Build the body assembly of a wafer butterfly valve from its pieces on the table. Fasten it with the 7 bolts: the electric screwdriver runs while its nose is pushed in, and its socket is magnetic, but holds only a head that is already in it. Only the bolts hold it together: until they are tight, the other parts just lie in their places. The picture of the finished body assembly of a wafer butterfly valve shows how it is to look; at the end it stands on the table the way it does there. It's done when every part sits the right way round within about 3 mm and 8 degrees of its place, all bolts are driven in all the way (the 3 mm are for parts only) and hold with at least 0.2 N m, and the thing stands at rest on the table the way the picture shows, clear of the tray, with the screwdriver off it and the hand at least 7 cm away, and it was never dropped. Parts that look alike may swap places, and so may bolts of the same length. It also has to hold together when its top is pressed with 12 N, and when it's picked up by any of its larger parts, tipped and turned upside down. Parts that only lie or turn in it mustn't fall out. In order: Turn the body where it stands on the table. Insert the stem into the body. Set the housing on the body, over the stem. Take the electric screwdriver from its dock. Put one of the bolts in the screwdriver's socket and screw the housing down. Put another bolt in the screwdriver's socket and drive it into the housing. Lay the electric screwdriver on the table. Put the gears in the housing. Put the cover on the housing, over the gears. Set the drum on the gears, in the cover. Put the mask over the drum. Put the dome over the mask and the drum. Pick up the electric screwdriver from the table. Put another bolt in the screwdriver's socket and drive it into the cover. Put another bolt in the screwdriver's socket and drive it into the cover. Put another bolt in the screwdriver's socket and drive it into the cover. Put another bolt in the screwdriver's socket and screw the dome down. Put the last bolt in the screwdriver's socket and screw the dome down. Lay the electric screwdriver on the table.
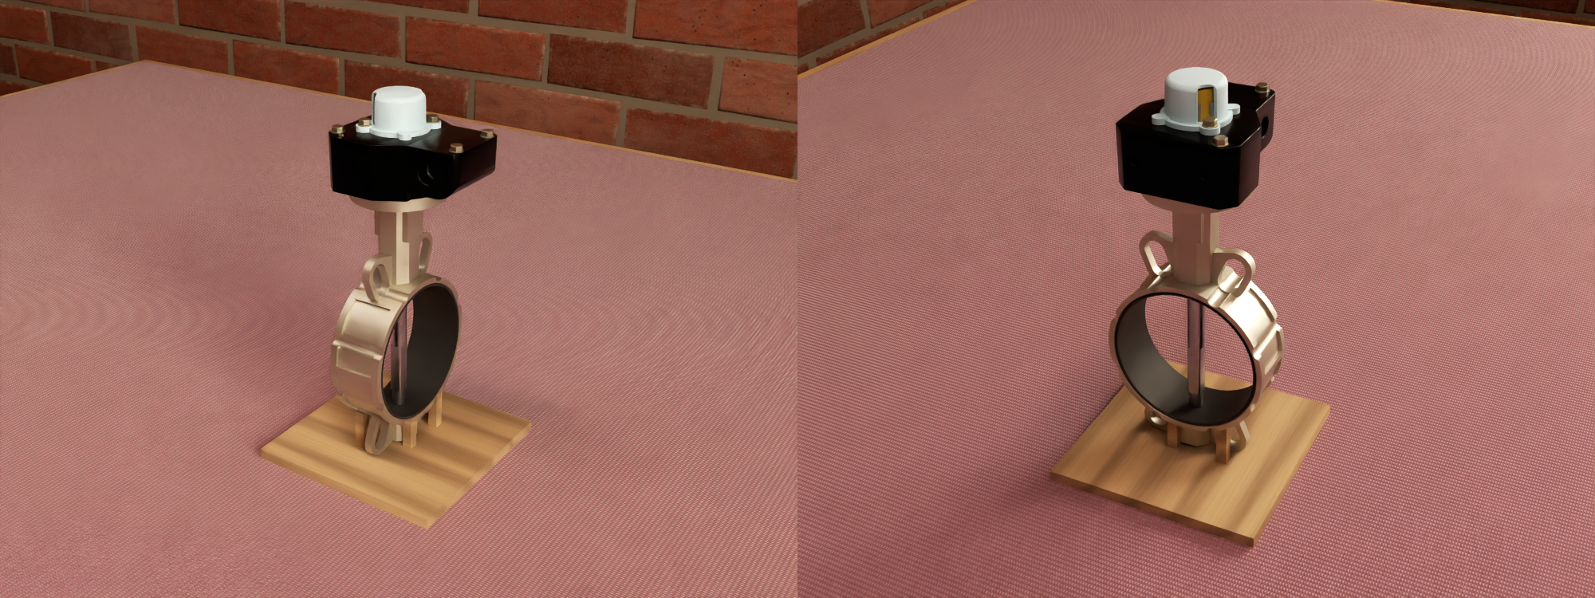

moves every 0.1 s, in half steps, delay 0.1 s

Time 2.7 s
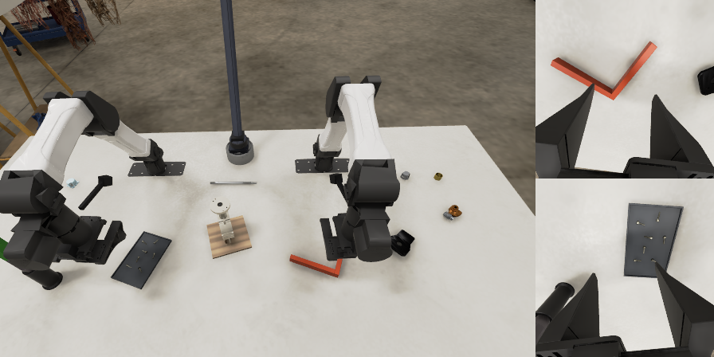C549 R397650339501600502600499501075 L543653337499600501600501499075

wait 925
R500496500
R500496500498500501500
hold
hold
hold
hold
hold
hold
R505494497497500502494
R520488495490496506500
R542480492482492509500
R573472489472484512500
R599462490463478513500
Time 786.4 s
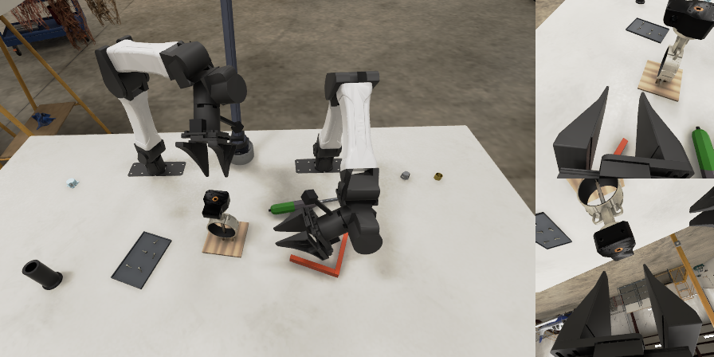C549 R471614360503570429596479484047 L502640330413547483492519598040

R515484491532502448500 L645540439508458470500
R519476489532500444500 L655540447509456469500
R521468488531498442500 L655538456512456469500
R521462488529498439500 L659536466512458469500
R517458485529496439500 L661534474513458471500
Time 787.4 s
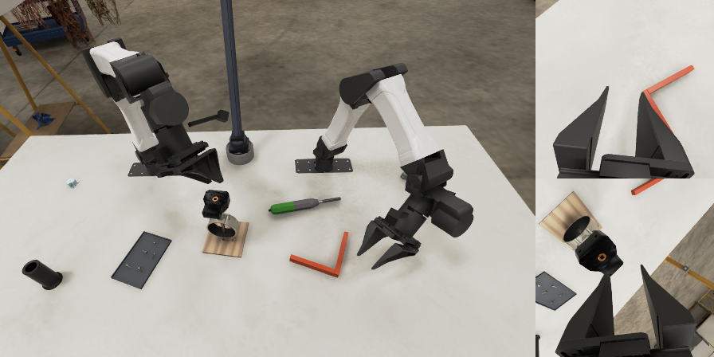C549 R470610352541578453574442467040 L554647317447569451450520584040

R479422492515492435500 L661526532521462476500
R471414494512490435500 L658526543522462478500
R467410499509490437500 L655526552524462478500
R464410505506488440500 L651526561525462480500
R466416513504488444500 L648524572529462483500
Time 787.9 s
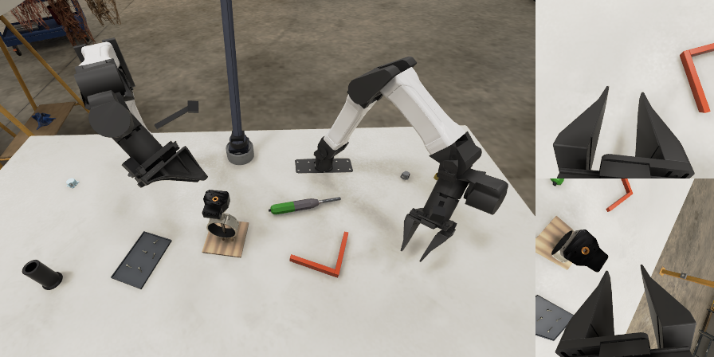C549 R465602347561568459556427461040 L579649321466578447434521573040

R471426517502488452500 L643522583530462484500
R478438522500488461500 L637522593531464486500
R485448521499490470500 L629522602532464488500
R491458520497490476500 L620522612533466489500
R493468516 L612522622534466491500
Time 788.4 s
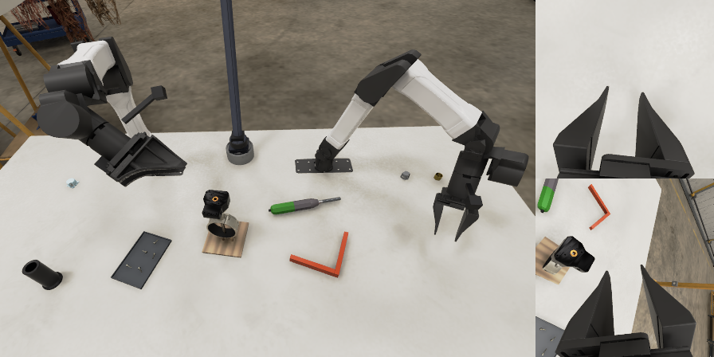C549 R458591347578551463536416460040 L607650335488587452419519556040

R494476513 L605520629535466493500
R496484509 L597520635537466496500
R500492507500498496500 L589520640538466498500
R500496504 L578520647538468501500
R499498503500500500500 L568522653539468502500
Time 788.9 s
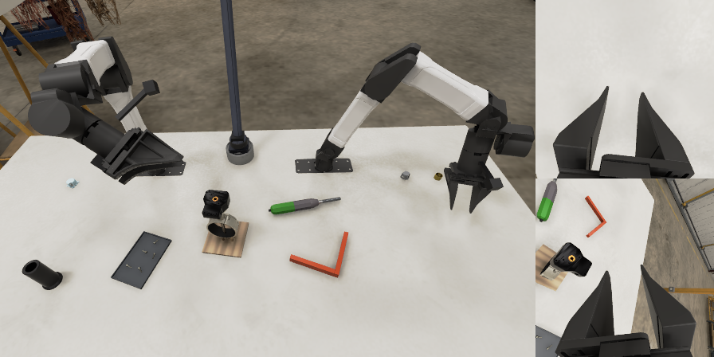C549 R457588348581546465533414462040 L626652356502594466409516539040

L558524659538468505500
L548526662538470505500
L538528661537472508500
L529530657536472509500
L520538642534476510500
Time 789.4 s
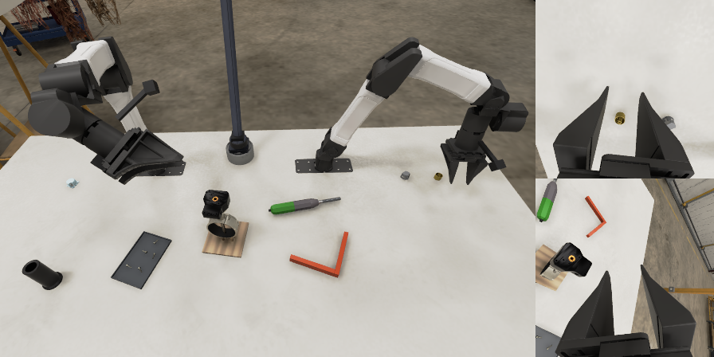C549 R457588348581547465533414462040 L637654382506599485403509521040

L510552622529480510500
L503558594525486511500
L497560562
L492560537
L492554521
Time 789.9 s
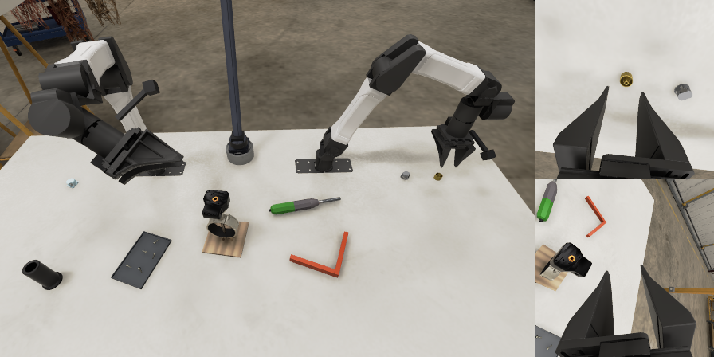C549 R457588348581547465533414462040 L640659402504600500400504508040

L494546513
hold
L500522507
L503504501500500500500
L505496497499500498500
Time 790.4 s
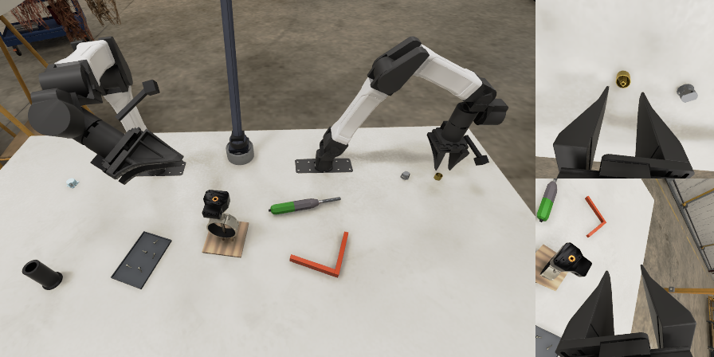C549 R457588348581547465533414462040 L639664404502600502400502508040

hold
hold
L504496500
hold
L504496500
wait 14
L504504502500502500500
L501524506504506502500
L500540507505508504500
L500550507505510504500
L500558507
L497562507
L499558505
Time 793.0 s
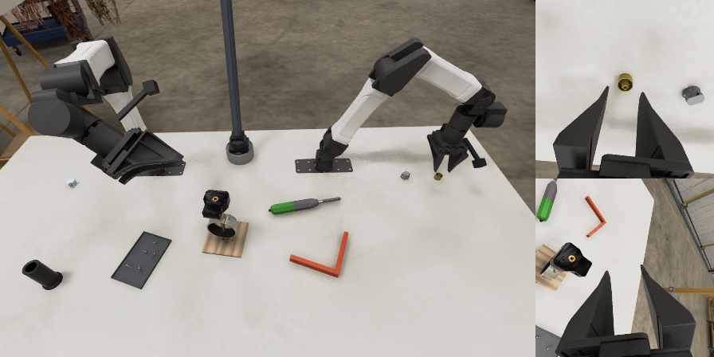C549 R457588348581547465533414462040 L639667404502600502401502511040

L498552504
L498548504502504503500
L496542505
L495538503
L493532504
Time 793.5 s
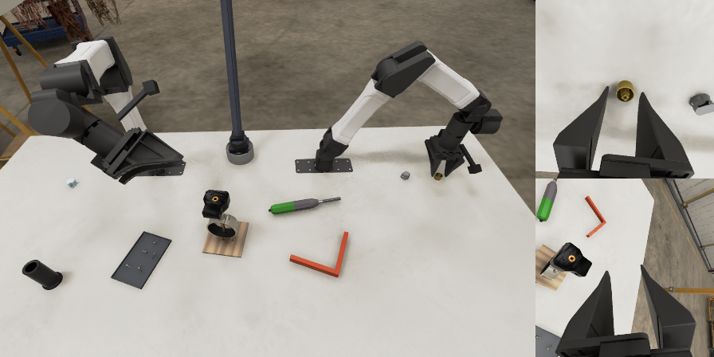C549 R457588348581547465533414462040 L639672404502600503401501512040

L494524501502502503500
L499508498500500500500
L502498499499500498500
L502496499
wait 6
L502498499499500498493
hold
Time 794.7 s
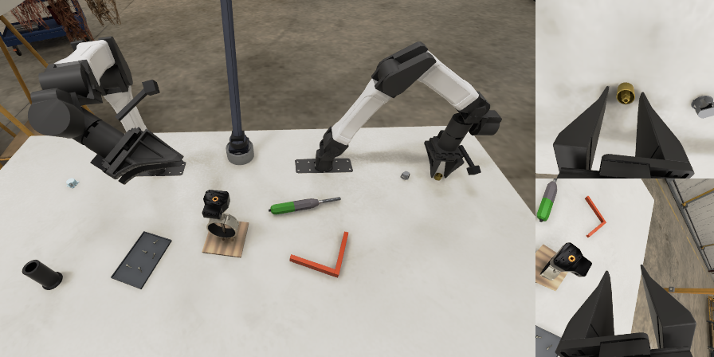C549 R457588348581547465533414462040 L640673404502600502401502512040

L502498499499500498493
hold
L502498499499500498493
hold
L502498499499500498493
